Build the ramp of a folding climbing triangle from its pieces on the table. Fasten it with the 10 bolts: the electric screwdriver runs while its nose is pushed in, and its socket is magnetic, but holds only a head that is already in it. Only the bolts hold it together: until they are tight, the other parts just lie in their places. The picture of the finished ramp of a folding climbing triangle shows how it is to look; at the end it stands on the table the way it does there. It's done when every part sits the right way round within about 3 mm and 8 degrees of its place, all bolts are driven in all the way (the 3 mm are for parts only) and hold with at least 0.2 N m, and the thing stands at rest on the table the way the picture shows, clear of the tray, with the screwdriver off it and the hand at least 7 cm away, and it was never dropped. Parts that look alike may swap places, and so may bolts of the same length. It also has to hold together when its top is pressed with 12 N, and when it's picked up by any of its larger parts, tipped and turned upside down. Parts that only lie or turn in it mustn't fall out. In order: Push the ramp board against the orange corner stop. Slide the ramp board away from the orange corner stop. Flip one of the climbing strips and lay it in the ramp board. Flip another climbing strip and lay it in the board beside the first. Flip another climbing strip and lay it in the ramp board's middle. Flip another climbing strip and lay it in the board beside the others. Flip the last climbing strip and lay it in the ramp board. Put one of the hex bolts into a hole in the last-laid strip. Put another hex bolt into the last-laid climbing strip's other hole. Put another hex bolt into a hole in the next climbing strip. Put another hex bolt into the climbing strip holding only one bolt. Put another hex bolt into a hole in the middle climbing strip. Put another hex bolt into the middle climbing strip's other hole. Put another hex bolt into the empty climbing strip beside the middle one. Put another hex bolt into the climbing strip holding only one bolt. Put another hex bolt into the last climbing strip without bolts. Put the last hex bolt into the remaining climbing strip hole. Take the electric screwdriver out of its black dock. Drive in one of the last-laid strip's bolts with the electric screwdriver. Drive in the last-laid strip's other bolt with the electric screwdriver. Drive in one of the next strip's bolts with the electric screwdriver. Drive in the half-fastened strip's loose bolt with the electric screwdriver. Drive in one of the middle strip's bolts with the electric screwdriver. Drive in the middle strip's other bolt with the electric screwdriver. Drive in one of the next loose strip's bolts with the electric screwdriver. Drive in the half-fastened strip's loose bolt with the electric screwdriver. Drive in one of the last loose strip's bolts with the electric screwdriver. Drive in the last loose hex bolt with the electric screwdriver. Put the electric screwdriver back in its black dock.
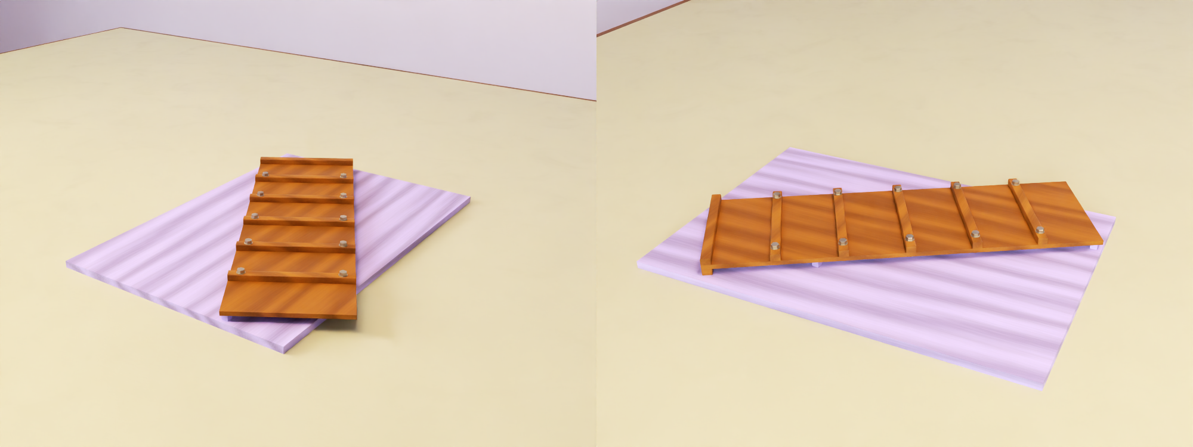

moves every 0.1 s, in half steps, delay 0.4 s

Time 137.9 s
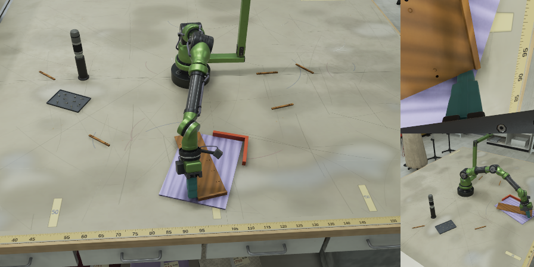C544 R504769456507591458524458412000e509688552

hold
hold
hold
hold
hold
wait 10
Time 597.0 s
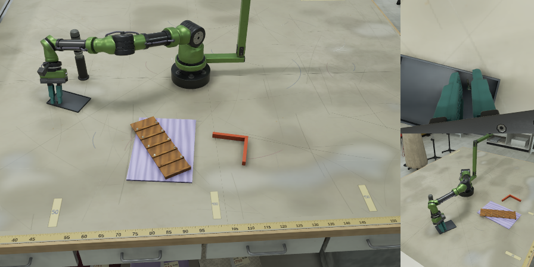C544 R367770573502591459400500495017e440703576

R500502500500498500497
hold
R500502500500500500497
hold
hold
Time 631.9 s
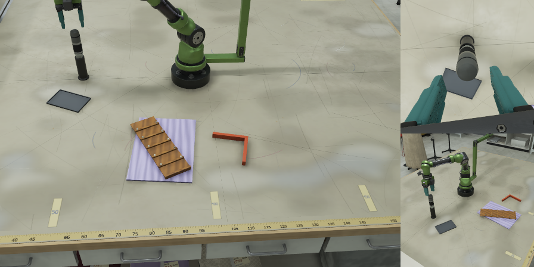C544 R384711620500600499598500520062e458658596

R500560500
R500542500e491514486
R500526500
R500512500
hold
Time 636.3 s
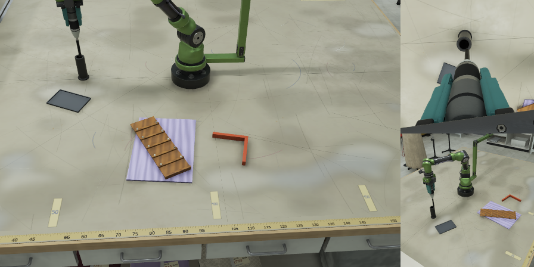C544 R387706616500600497598501521036e460656597

R567504413489490492500
R568506414490490493500
R567508415493492492500e549486505
R566510417496492492500
R566512417499492494500
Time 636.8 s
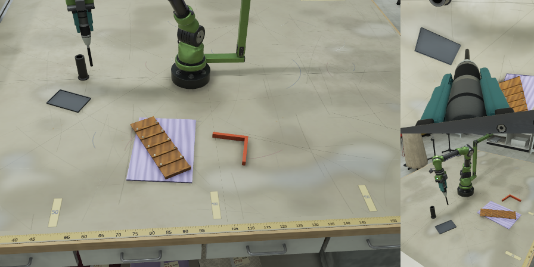C544 R403703596505599484596499528036e476649597

R566514420502490497500
R567516418504490498500e535496497
R566518417506492499500
R566522417508492503500
R567524418511492506500
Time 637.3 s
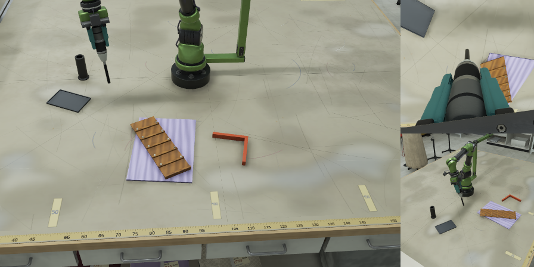C544 R421706573512597481593495536036e489645599

R566524417511492508500
R563526420510492510500e539516462
R561530423509492512500
R557534428509492512500
R546536442507494510500
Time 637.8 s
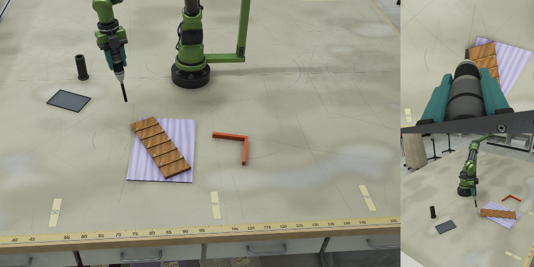C544 R439712551511599490590494543036e498645597

R534536458505496506500
R518528476502498504500
R508520489
R501510498
hold
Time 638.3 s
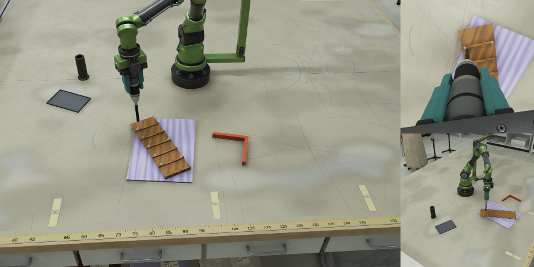C544 R453722533501600499588500548036e508650586

hold
hold
hold
hold
hold
hold
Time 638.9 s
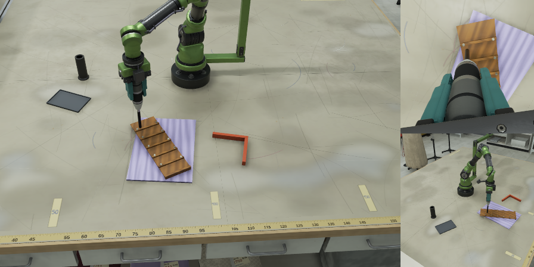C544 R455726530500600500587500549036e509652583

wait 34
R496500502
R492502504
R488506506
R486508509
R490510507
R495508504
R500508500
R500506500502500501500
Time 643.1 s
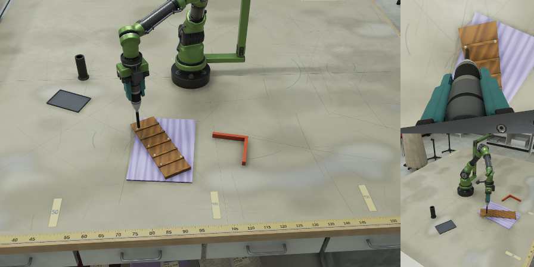C544 R453727531500600500587500549036e509652583

R500506500
R500508500e506506492
R499508502
R499508502
hold
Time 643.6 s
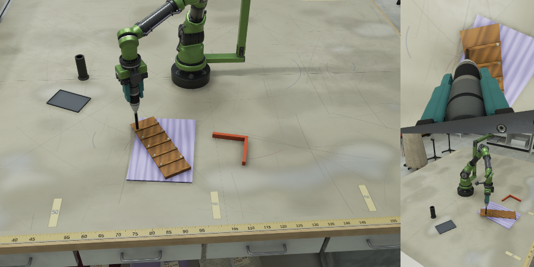C544 R452729532500600500587500549036e508652582

R502508501
hold
hold
hold
R500506500
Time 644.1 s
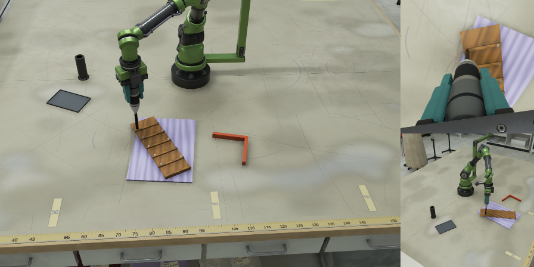C544 R452730532500600500587500549036e509653581

hold
hold
R499506502
hold
R500506500
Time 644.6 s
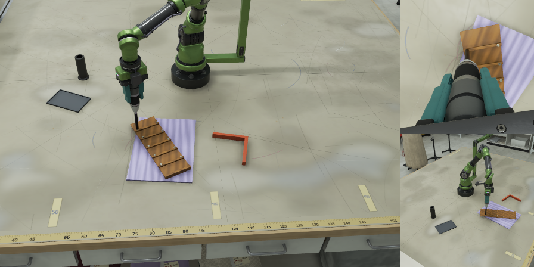C544 R452730532500600500587500549036e509653581

hold
hold
hold
hold
hold
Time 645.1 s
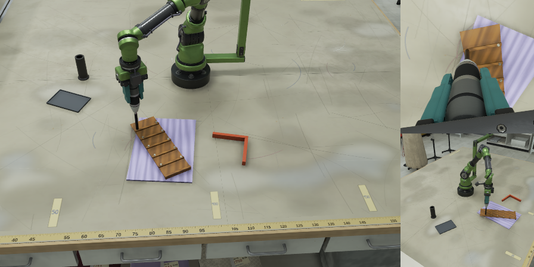C544 R452731532500600500587500549036e509653581

hold
hold
hold
R500506500
R500508500
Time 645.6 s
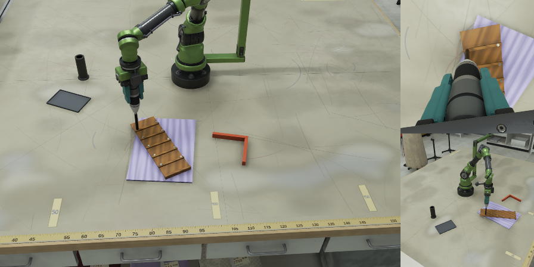C544 R452731532500600500587500549036e509653581

hold
hold
hold
R502506501
hold
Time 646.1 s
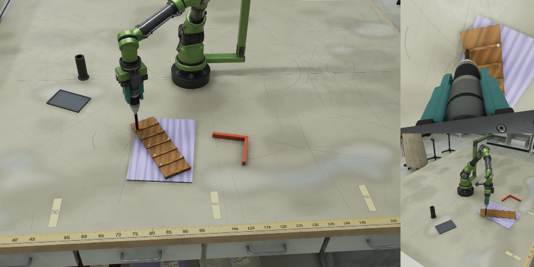C544 R452731532500600500587500549036e509653581

R500506500
R500506500
hold
hold
hold
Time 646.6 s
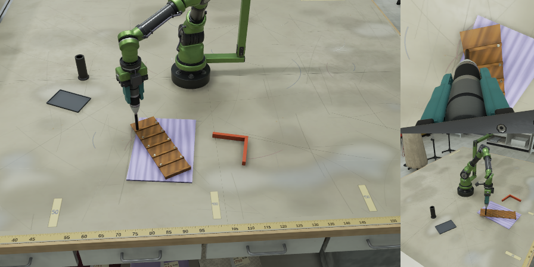C544 R452731532500600500587500549036e509653581

R500506500
hold
R500508503
hold
R500506500500500500500
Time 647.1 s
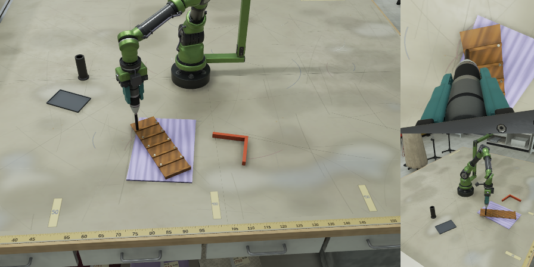C544 R452731532500600500587500549036e509653581

hold
hold
hold
hold
hold
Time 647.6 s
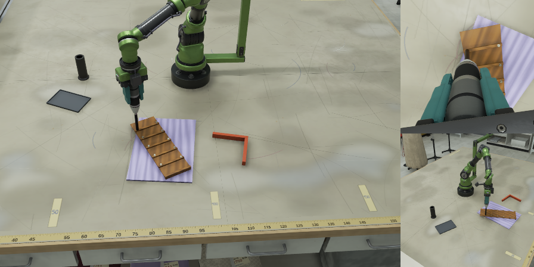C544 R452732532500600500587500549036e509653581

hold
hold
hold
hold
hold
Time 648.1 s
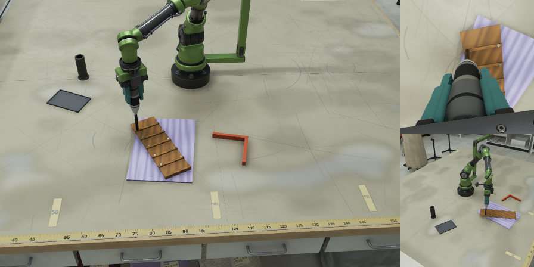C544 R452732532500600500587500549036e508653581

R502506501
R502504501500500503500
R506502502499500504500
R509498504497500508500
R516498505495500514500
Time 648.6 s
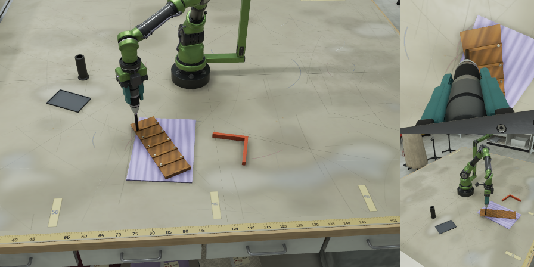C544 R452732532500600500587500549036e508653581

R522500507494500518500
R527500508494500521500
R527502511491500521500e545492540
R526502509491500521500
R524502508493500520500
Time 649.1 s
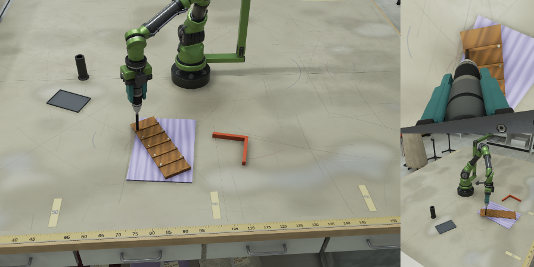C544 R455731533492600497587508549036e512651585

R522504507494500521500
R524504508494500521500
R520502507494500518500
R515498507495500514500
R510492503
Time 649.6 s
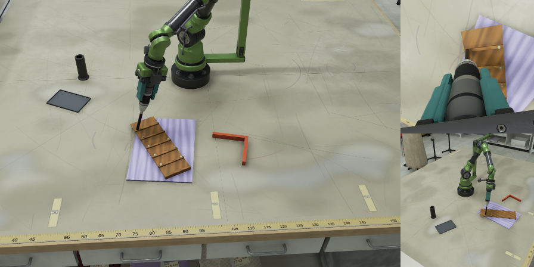C544 R461732535473596490583528547036e524649595

R506488502
R502482501503500492500
R503480502507500485500
R506482502509500474500
R509486502511500468500
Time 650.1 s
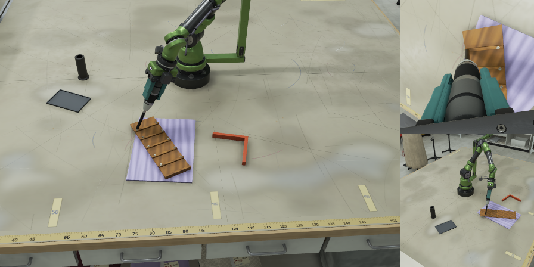C544 R466732537461591487579540546036e534652601

R508486503513500467500
R508486503513500467500
R506488502509500472500
R504490501505500481500
R503494500503500490500
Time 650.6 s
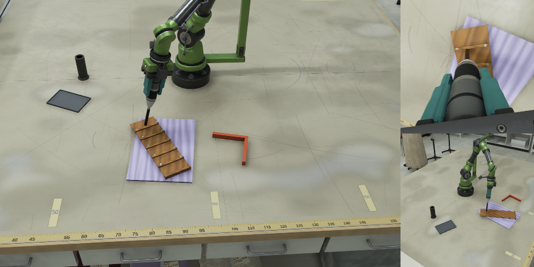C544 R467728537481598494585519548036e524648600

hold
hold
hold
hold
hold
